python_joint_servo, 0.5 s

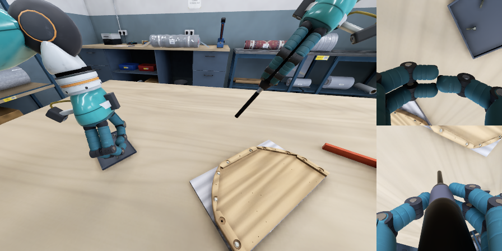R joints 80 49 -59 78 104 -80 -116, 534 -112 219, -4 43 -90, -92 33 20, 18, tips 0 -17 144, 12 20 146, -12 17 146. L joints 37 57 -37 115 73 -90 -107, 369 219 71, -4 -19 -98, 93 35 -11, 0, tips 0 6 122, 12 -9 125, -12 -9 125. Torso joints 486. Base. Head 12 36. Camera 194 18 298, 79 16 -59, 20 -98 0
right.servo_j([1.388, 0.863, -1.037, 1.354, 1.811, -1.393, -2.022])
right.gripper.move(0.018)
right.move_thumb(0.000, -0.017, 0.144)
right.move_index(0.012, 0.020, 0.146)
right.move_middle(-0.012, 0.017, 0.146)
left.servo_j([0.654, 0.990, -0.637, 2.004, 1.272, -1.573, -1.864])
left.gripper.move(0.000)
left.move_thumb(0.000, 0.006, 0.122)
left.move_index(0.012, -0.009, 0.125)
left.move_middle(-0.012, -0.009, 0.125)
torso.move(0.486)
base.move(0.000, 0.000, 0.000)
head.move(0.205, 0.629)

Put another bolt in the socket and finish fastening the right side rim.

right.servo_j([1.388, 0.865, -1.037, 1.356, 1.811, -1.393, -2.020])
right.gripper.move(0.004)
right.move_thumb(0.000, 0.011, 0.129)
right.move_index(0.012, -0.007, 0.134)
right.move_middle(-0.012, -0.004, 0.137)
left.servo_j([0.735, 0.982, -0.806, 1.896, 1.139, -1.598, -2.329])
left.gripper.move(0.010)
left.move_thumb(0.000, 0.014, 0.129)
left.move_index(0.012, -0.013, 0.130)
left.move_middle(-0.012, -0.013, 0.130)
head.move(0.204, 0.629)
